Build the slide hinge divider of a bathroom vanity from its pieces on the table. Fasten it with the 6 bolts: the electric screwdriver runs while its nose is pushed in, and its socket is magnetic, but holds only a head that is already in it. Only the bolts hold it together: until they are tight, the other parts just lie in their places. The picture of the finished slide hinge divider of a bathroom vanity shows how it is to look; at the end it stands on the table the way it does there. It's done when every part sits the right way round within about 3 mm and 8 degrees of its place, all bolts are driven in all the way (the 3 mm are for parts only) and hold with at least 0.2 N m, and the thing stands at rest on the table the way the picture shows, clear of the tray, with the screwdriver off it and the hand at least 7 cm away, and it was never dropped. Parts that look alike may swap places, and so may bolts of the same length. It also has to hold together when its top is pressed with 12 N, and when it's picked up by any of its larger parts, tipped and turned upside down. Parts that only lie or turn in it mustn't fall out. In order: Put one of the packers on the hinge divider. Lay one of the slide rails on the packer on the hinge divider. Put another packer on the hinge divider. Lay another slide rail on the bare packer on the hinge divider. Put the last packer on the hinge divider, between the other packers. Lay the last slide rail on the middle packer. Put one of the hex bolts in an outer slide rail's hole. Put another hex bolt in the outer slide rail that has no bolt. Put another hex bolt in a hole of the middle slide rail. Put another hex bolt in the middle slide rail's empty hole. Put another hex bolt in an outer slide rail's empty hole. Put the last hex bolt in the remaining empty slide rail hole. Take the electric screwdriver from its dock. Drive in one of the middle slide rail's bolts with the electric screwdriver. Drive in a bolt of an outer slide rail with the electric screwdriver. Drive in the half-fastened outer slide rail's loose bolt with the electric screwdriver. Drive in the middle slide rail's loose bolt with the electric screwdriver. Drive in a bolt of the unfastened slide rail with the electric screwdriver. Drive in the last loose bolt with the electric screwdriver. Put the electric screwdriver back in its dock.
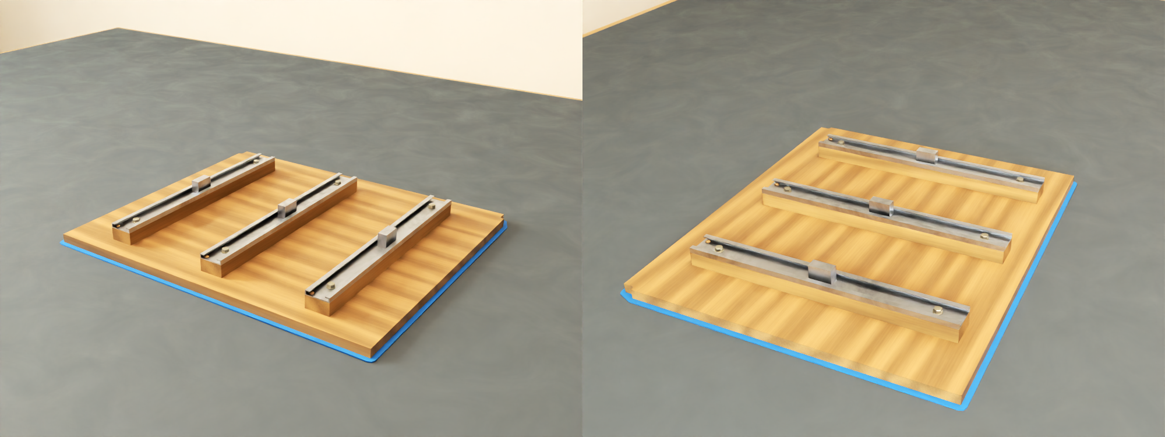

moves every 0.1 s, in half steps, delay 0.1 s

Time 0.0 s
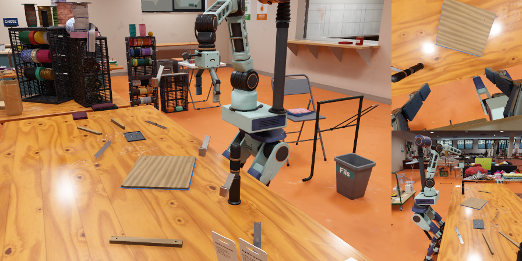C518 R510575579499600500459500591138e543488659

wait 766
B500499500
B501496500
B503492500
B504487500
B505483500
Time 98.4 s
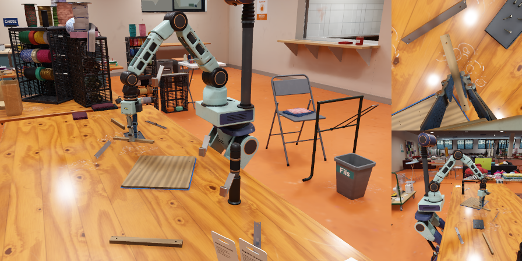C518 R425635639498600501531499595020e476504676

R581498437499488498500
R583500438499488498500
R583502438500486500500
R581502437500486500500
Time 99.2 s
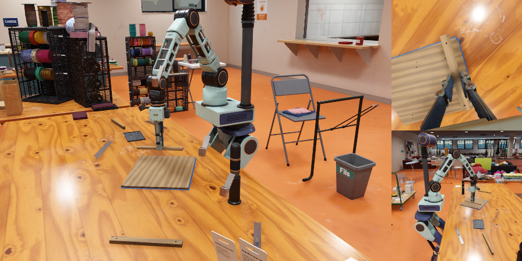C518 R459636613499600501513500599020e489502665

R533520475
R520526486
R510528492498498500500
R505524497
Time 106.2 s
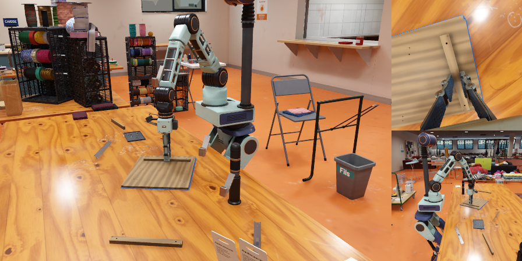C518 R465647608499600501510500600022e489507656

hold
hold
hold
hold
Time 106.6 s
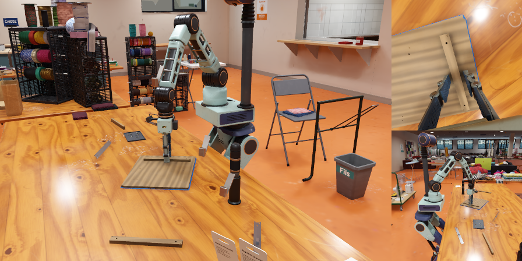C518 R465647608498600501510500600038e489507656

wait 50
R500496500
R500490500
R498482501
R497472503500502500500
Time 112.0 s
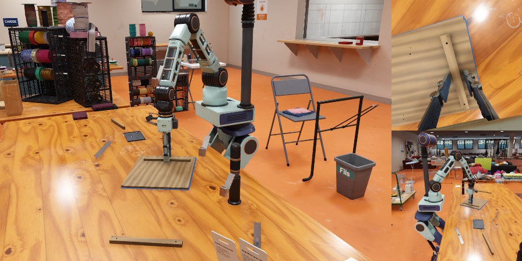C518 R465646608498600501510500600038e490507657

R495464505500504500500
R487460509500508500500
R476466515500514500500
R464472520500520500500
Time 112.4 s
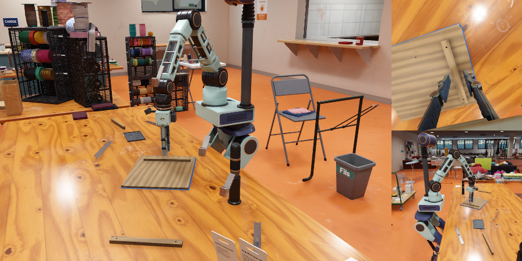C518 R463638610498600500514500599038e492503661

R453482524500524500500
R443492530502530500500
R438500534500534500500
R435502538500536500500
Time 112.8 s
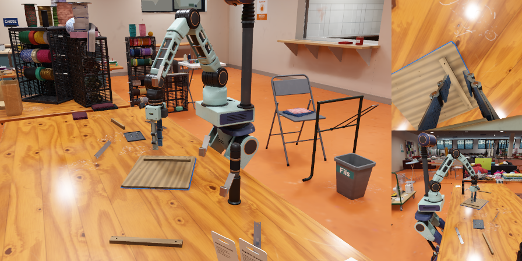C518 R453635616498600501534499594038e490502665

R431502539500536500500
R431502537500536500500
R431500537500536500500
R434500535500536500500
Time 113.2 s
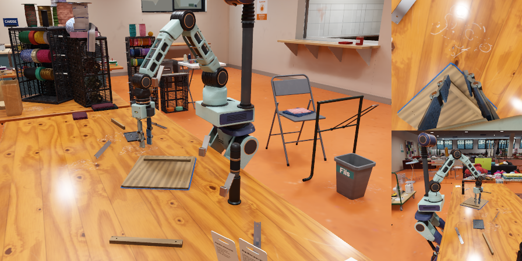C518 R438635624499600501558500581038e485503666

R434500535500536500500
R435500538502536500500
R435500538500536502500
R435502538500536502500e470514511
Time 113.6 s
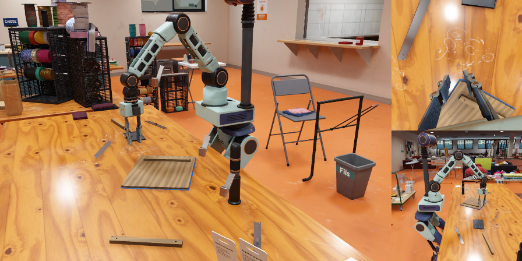C518 R423635632500600502578499563038e479506667

R435502540500536502500
R436500536500536500500
R436500536500536500500
R436500536501536502500
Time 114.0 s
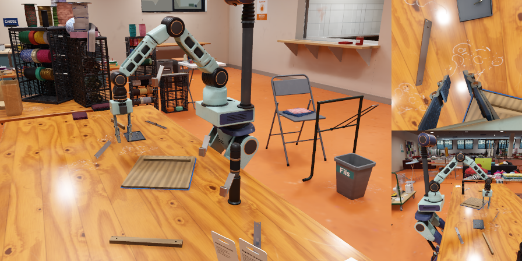C518 R409635641500600501592499539038e472510669

R438500536501536502500
R435498538500536500500
R436500536500534500500
R443506531500530502500
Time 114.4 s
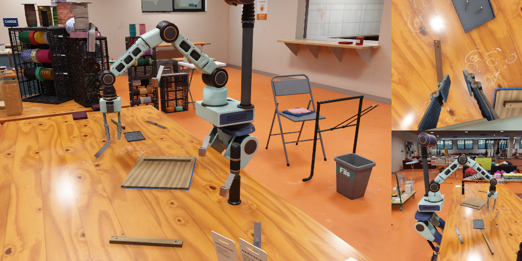C518 R395635649501600502599499512038e466515670

R455512526500526502500
R464516522500520502500
R474518514500514502500
R484520508500510500500
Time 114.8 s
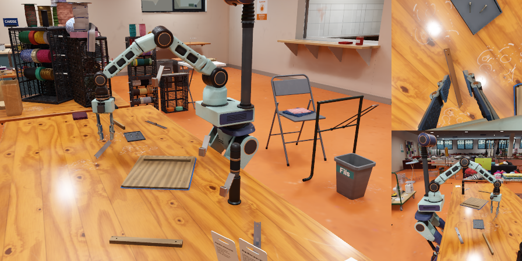C518 R386638654501600501600500494038e460521671

R493516504
R497514503
hold
R500502500
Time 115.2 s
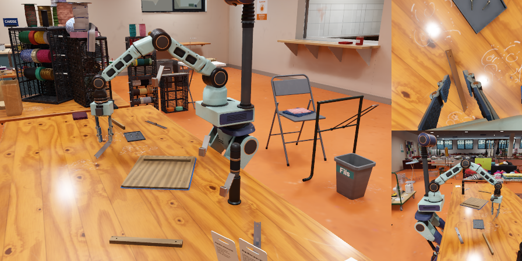C518 R384641655501600501600499491038e457525671

hold
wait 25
R500500500500500500496
R500504500
R500510500
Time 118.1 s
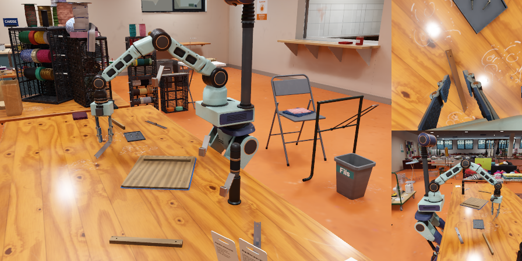C518 R384641655501600501600499491036e457524671

R500518500
R500524500500500502500
R502524500
R504516499
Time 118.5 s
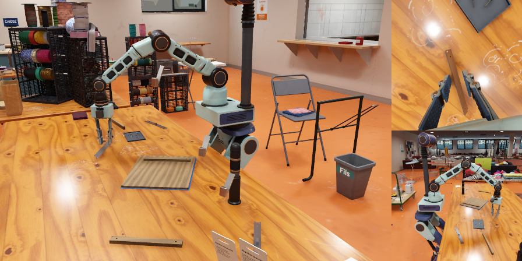C518 R384645655500600501600500491034e456526670

R508506500
R510500500
R510498500
R513500499
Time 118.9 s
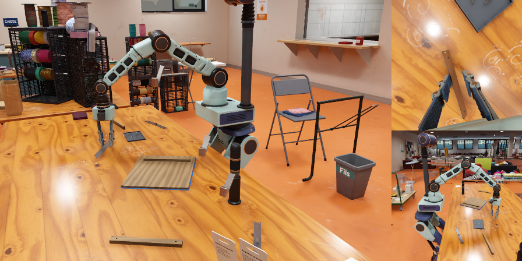C518 R386647655500600501600500491034e457526670

R513500499
R513498499
R511498498
R511498498
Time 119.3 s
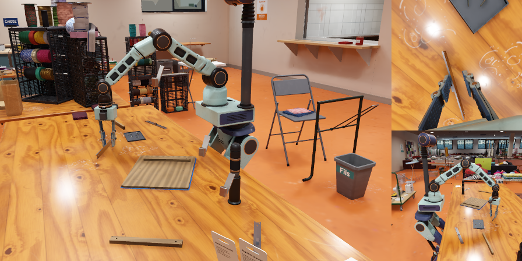C518 R388646655500600501600500491034e458524670

R509498498
R508498500
hold
hold
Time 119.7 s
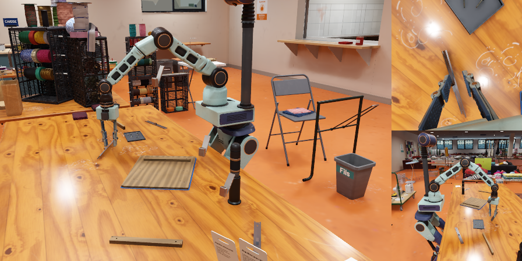C518 R390646655500600501600500491034e459523670

hold
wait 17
R499500498500500500484
R498502491
R494504482
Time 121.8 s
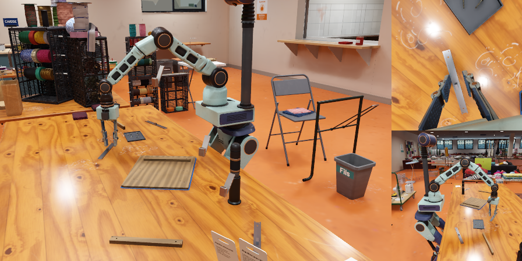C518 R390646655500600501600500491030e459523670

R491508471
R488510466502500499500
R491508471
R492508482
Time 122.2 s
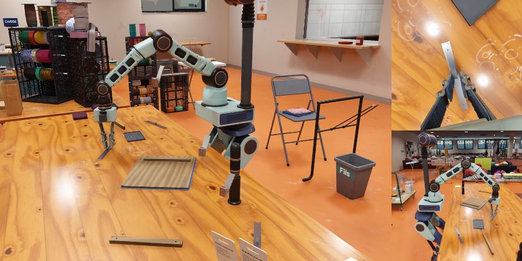C518 R388647649500600502600500491018e458526667

R498506493
R499504498
hold
hold
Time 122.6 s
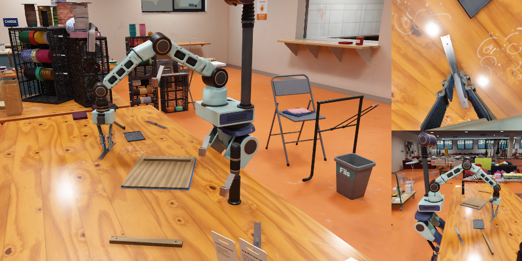C518 R387649647501600502600500491018e457529665

R500500502498502500482
hold
R500500500500500500500
hold
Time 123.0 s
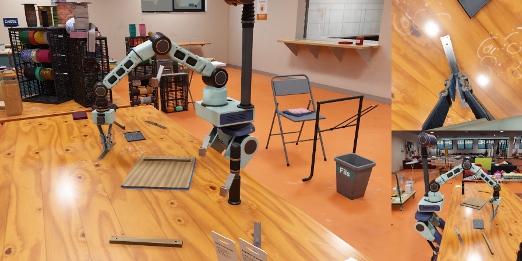C518 R387649647501600502600499490007e457529666

R500500500
hold
hold
hold
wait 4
